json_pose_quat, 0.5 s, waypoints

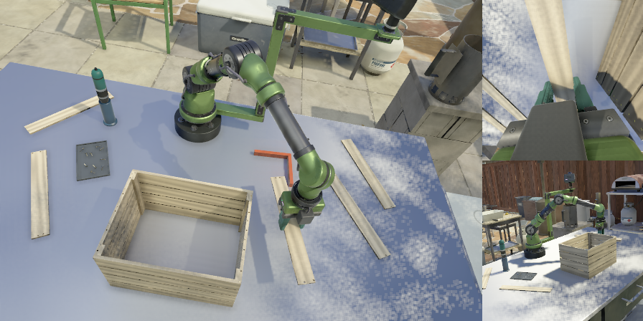R 405 337 119, 0 1 -100, 27 -96 -1, 41. Camera 820 168 840, -64 1 -77, -13 98 12
{"arm": {"position": [0.405, 0.337, 0.119], "rotation": [0.003, -0.990, -0.139, -0.001], "gripper": 0.041}}

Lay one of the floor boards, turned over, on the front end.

{"arm": {"position": [0.416, 0.305, 0.229], "rotation": [0.000, -0.912, -0.409, -0.001], "gripper": 0.031}}
